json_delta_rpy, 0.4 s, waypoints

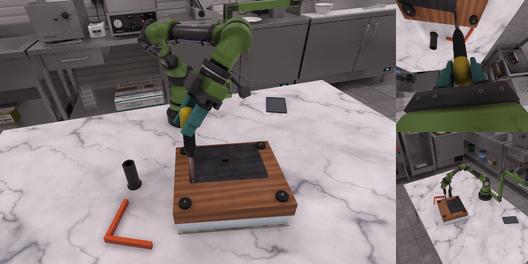R 495 -70 294, 11 -58 -81, 98 18 0, 39. Camera 941 -127 592, -80 16 -58, 23 97 -5

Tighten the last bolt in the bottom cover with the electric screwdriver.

{"arm": {"position": {"x": -0.3, "y": 0.4, "z": -8.4}, "rotation": {"roll": -0.3, "pitch": 0.2, "yaw": 0.8}, "grip": 0.31}}
